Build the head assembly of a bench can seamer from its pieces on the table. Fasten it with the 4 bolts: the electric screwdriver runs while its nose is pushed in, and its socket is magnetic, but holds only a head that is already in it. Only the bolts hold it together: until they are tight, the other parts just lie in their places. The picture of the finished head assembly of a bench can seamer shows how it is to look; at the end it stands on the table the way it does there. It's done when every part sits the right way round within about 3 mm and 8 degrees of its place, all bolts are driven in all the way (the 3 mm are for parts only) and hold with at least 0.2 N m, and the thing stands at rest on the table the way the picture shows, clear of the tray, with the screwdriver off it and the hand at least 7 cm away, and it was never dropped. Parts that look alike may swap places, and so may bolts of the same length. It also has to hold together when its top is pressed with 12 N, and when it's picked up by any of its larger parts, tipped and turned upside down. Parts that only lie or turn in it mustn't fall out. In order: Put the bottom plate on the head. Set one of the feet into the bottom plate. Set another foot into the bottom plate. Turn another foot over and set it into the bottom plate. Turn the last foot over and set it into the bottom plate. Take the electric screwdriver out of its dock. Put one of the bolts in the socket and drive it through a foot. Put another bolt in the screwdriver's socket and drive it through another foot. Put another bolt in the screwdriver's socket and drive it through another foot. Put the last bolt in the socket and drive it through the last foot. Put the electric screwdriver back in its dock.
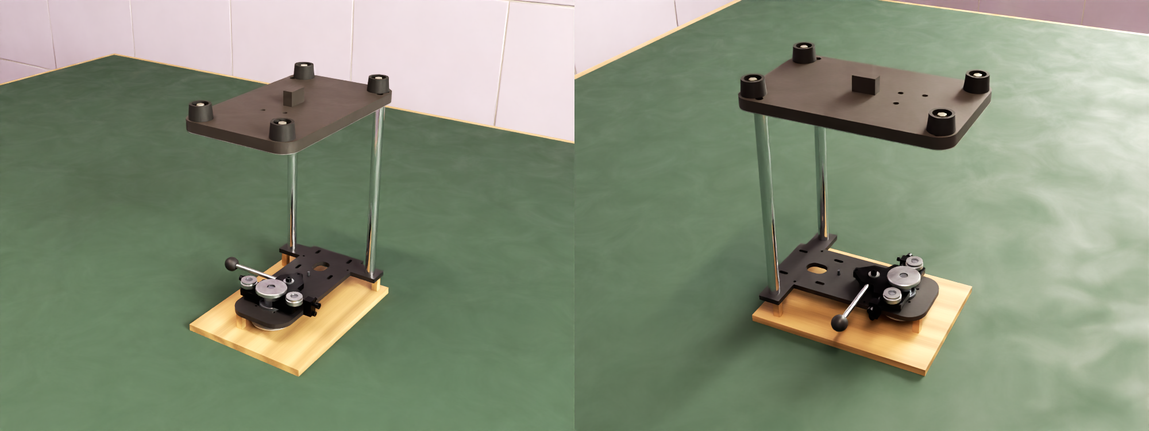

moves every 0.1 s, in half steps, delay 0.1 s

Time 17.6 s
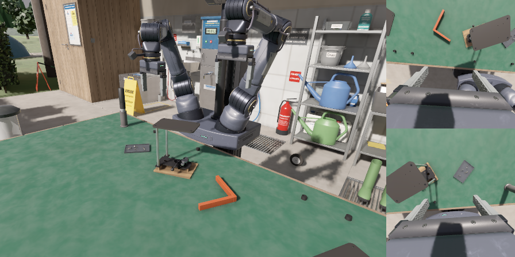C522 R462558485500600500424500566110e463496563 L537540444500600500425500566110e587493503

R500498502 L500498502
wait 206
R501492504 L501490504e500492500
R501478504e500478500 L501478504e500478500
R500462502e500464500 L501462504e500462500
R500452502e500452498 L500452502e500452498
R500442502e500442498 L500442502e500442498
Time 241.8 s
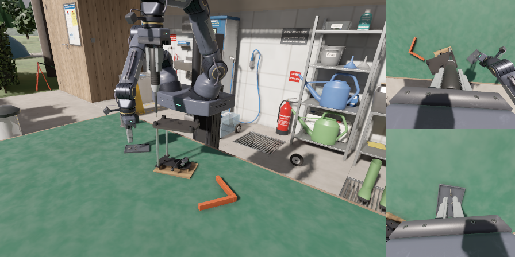C522 R432617489500600500458500591011e441502544 L471530446500600501425499566033e502467518

L501496504
hold
hold
hold
hold
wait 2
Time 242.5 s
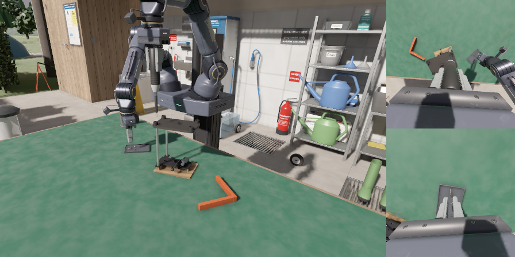C522 R432617489500600500458500591011e441502544 L470530446500600501425500566033e501467518

hold
hold
hold
hold
hold
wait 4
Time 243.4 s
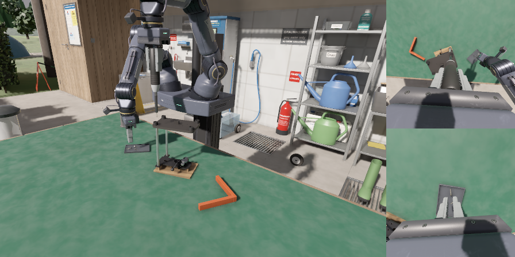C522 R432617489500600500458500591011e441502544 L470530446500600501425500566033e501467518

hold
hold
L499500504
L499502504
L499504504
L499502504
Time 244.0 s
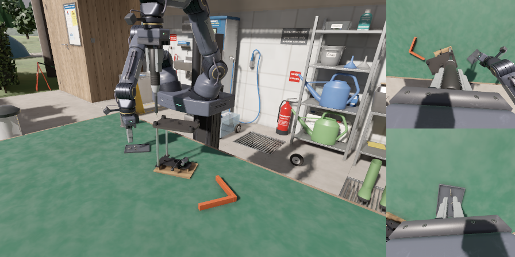C522 R432617489500600500458500591011e441502544 L470530446500600501425500566033e501467518

L499502504
L499502504
L499504504
L499504504
L498502502
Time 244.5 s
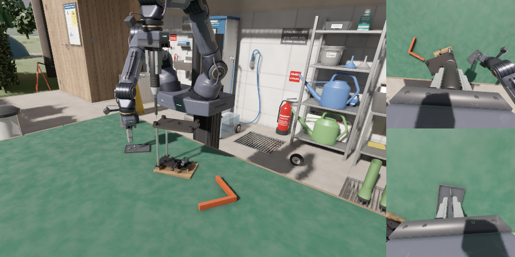C522 R432617489500600500458500591011e441502544 L470532446500600501425500566033e501467518

L498502502
L499502504
L499504504
L499502504
L499502504
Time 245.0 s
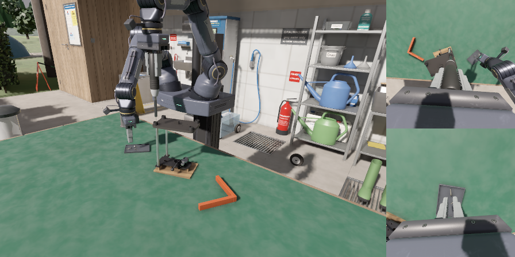C522 R432617489500600500458500591011e441502544 L470534446500600501425500566033e501467518

L499502504
L499502504
L499502504
L499504504
hold
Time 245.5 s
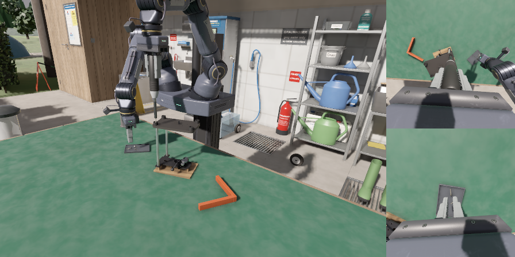C522 R432617489500600500458500591011e441502544 L469535446500600501425500566033e500467518

L500496502
hold
hold
hold
hold
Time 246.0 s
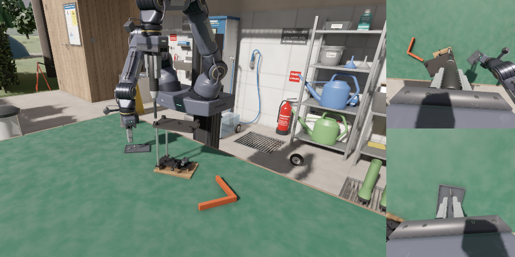C522 R432617489500600500458500591011e441502544 L469535446500600501425500566033e500467517

hold
hold
hold
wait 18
L499496504
L499494504
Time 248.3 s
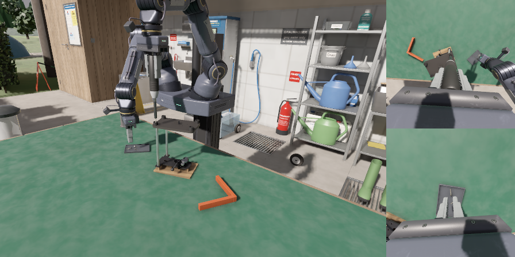C522 R432617489500600500458500591011e441502544 L469535446500600501425500566033e500467517

hold
L499496504
L499498504
L498502502
L498504502
hold
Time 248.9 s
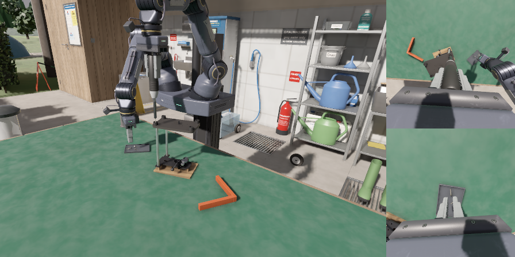C522 R432617489500600500458500591011e441502544 L469535446500600501425500566033e500467517

L501496504
hold
hold
hold
hold
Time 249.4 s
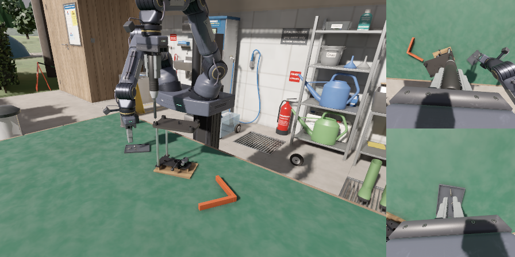C522 R432617489500600500458500591011e441502544 L469535446500600501425500566033e500467517

hold
hold
hold
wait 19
L498494502
hold
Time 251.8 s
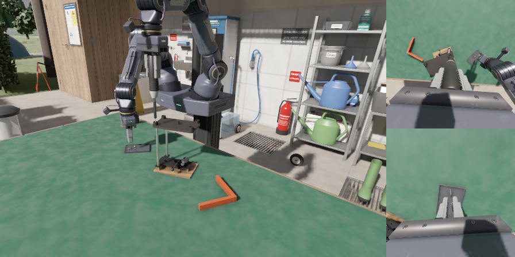C522 R432617489500600500458500591011e441502544 L469535446500600501425500566033e500467518

L500496502
L500500502
L500502502
L501502504
L501502504
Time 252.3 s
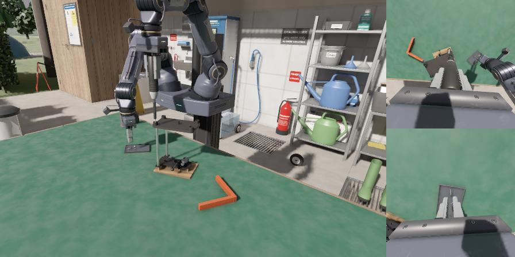C522 R432617489500600500458500591011e441502544 L469536446500600501425500566033e500467517

L501502504
L499504504
L499504504
L501502504
L501502504
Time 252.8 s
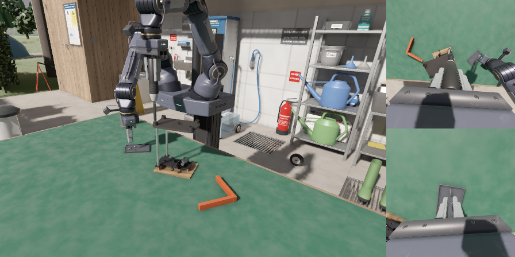C522 R432617489500600500458500591011e441502544 L469538446500600501425500566033e500467517

L500502502
L500504502
L500496502
hold
hold
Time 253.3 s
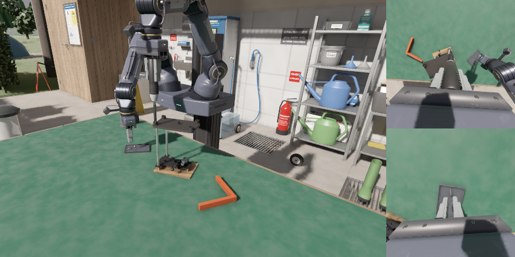C522 R432617489500600500458500591011e441502544 L469538446500600501425499566033e500468517

hold
hold
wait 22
L499500504
L499506504
L501512504
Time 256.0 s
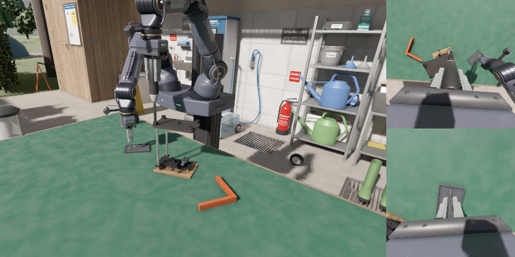C522 R432617489500600500458500591011e441502544 L469538446500600501425500566033e500468517

L500514502
L500508502
hold
hold
L501508504
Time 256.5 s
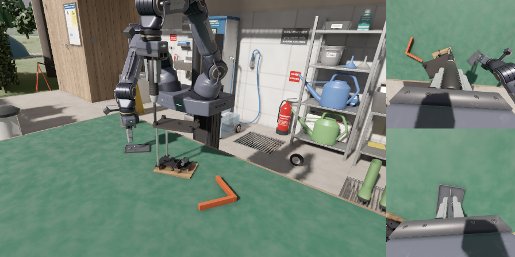C522 R432617489500600500458500591011e441502544 L469539446500600501425499566033e500468517

hold
hold
hold
hold
hold
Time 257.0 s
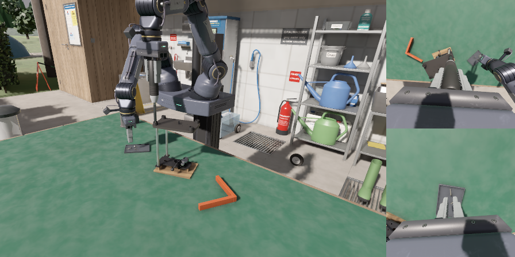C522 R432617489500600500458500591011e441502544 L469539446500600501425500566033e500468517

hold
L500508502
hold
hold
hold
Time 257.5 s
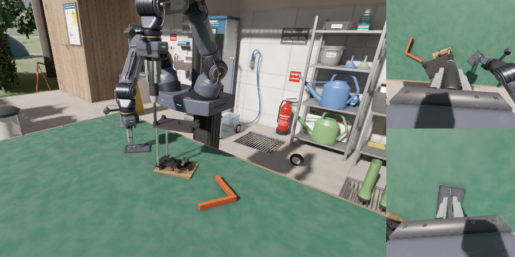C522 R432617489500600500458500591011e441502544 L469539446500600501425499566033e500468517

hold
L501508504
hold
hold
hold
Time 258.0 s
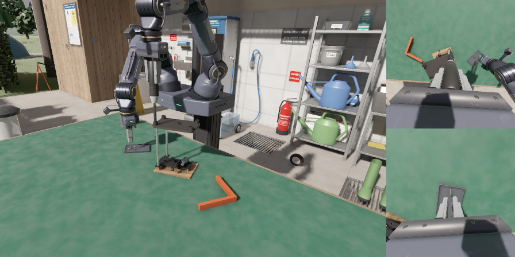C522 R432617489500600500458500591011e441502544 L469540446500600501425499566033e500468517

hold
hold
L501508504
hold
hold
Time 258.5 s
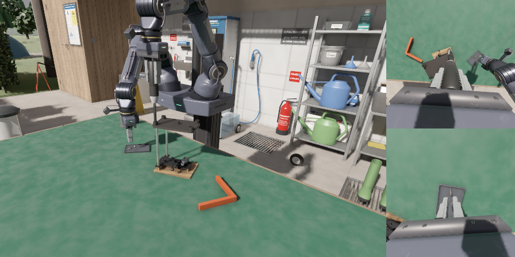C522 R432617489500600500458500591011e441502544 L469540446500600501425500566033e500468517

hold
hold
L500508502
hold
hold
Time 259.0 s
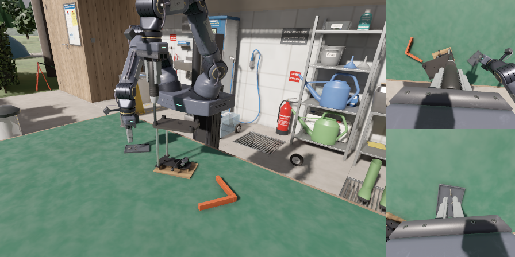C522 R432617489500600500458500591011e441502544 L469540446500600501425499566033e500468517

hold
hold
L501508504
hold
hold
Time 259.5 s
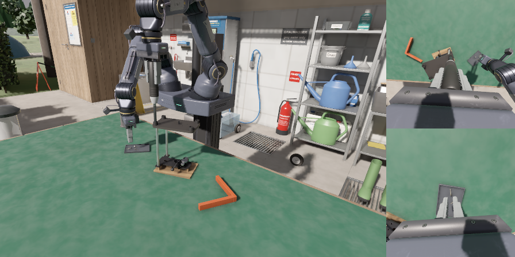C522 R432617489500600500458500591011e441502544 L469540446500600501425499566033e500468517

hold
hold
hold
L501508504
hold
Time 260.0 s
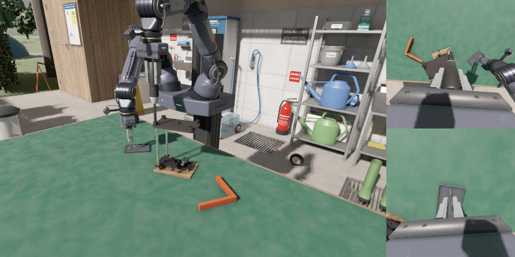C522 R432617489500600500458500591011e441502544 L469540446500600501425499566033e500468517

hold
hold
L500508502
hold
hold
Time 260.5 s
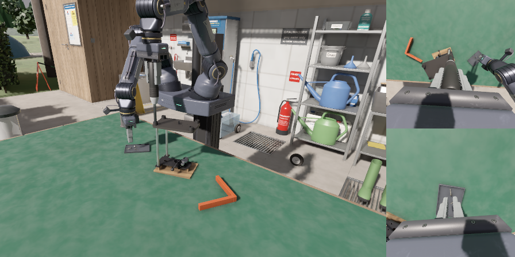C522 R432617489500600500458500591011e441502544 L469541446500600501425499566033e500468517

hold
hold
hold
hold
L501508504
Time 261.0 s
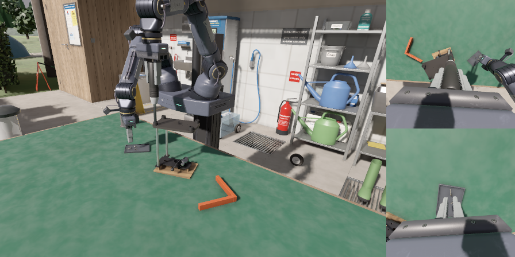C522 R432617489500600500458500591011e441502544 L469541446500600501425499566033e500468517

hold
hold
hold
hold
hold
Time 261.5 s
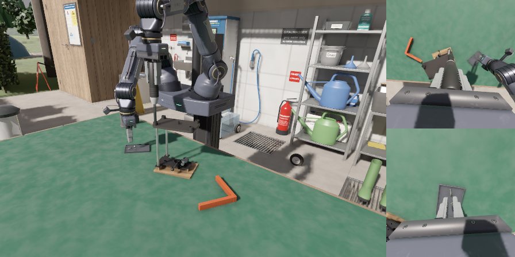C522 R432617489500600500458500591011e441502544 L469541446500600501425500566033e500468517

hold
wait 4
Le607502433
hold
L502504502
L502494502
